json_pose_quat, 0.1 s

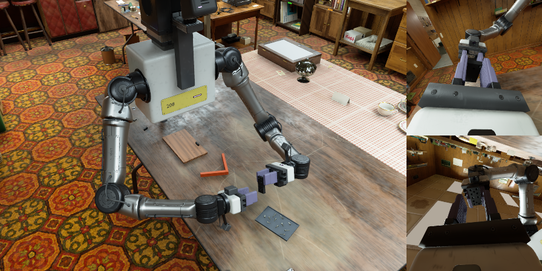R 501 10 226, 7 98 -16, -91 0 -41, 36. L 488 81 259, -7 -99 15, -91 0 -42, 28. Base. Camera 1062 -515 1083, -67 41 -62, 54 84 -2
{"right": {"position": [0.501, 0.010, 0.226], "rotation": [0.557, -0.626, 0.435, 0.331], "gripper": 0.036}, "left": {"position": [0.488, 0.081, 0.259], "rotation": [0.432, 0.330, -0.561, 0.624], "gripper": 0.028}, "base": [0.000, 0.000, 0.000]}

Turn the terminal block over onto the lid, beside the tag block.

{"right": {"position": [0.504, 0.028, 0.225], "rotation": [0.561, -0.626, 0.432, 0.328]}, "left": {"position": [0.488, 0.080, 0.259], "gripper": 0.000}}
